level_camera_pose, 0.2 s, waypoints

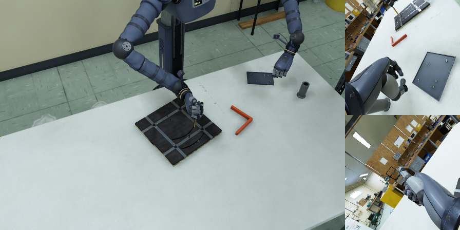R 162 1128 979, 92 -8 -39, -40 -5 -92, 0, tips 65 96 80, 22 34 64, 5 30 59, -12 27 53, -28 40 71. L 566 1295 1364, 0 100 0, 61 0 79, 0, tips 18 -36 107, 19 -59 108, 7 -43 74, -9 -40 66, -21 -39 59. Base. Camera 1369, 0 77 64, 100 0 0
R541782495592492461460495408000t500500500i500500500m500500500r500500500l500500500 L641824591500600500561500579000t500500500i500500500m500500500r500500500l500500500 B500500500

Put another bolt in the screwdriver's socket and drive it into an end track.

R530781486588492453453490413000t499500500i500500499m500502500r501501498l500500497 L642824591500600500561500579001
